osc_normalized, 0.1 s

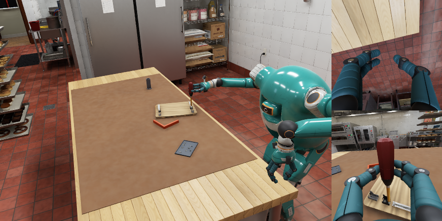R 367 -594 923, 100 6 -5, 6 -100 -1, 24, tips 0 -21 145, 12 21 146, -12 21 146. L 410 399 893, 0 0 -100, -96 27 0, 29, tips 0 24 145, 12 -22 146, -12 -23 146. Base. Camera 1092 1060 1669, -26 -85 -45, -94 33 -7

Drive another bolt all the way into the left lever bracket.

[-0.001, 0.000, 0.006, 0.000, 0.000, 0.000, 0.86, 0.000, 0.000, 0.000, 0.000, 0.000, 0.000, 0.000, 0.000, 0.000, 0.000, 0.000, 0.000, 0.000, 0.000, 0.000, 0.54, 0.000, 0.000, 0.000, 0.000, 0.000, 0.000, 0.000, 0.000, 0.000, 0.000, 0.000, 0.000]
